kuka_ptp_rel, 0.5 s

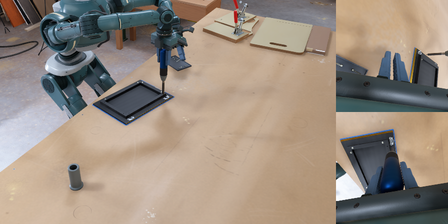R joints 116 18 -106 74 -65 90 -28, 520 -84 210, 0 -1 -100, 99 -17 0, 35. L joints 71 73 -81 124 -109 36 58, 477 195 90, 56 -52 -64, -14 -82 55, 7. Torso joints 269. Base. Camera 1247 -1395 991, -38 72 -58, 88 48 2

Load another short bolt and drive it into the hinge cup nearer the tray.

R: PTP_REL {A1 -0.08, A2 0.03, A3 -0.06, A4 0.07, A5 -0.06, A6 -0.12, A7 0.01}
R: GRIP(0.0)
L: PTP_REL {A1 3.46, A2 -3.23, A3 2.35, A4 0.00, A5 0.03, A6 25.44, A7 28.37}
L: GRIP(8.7)
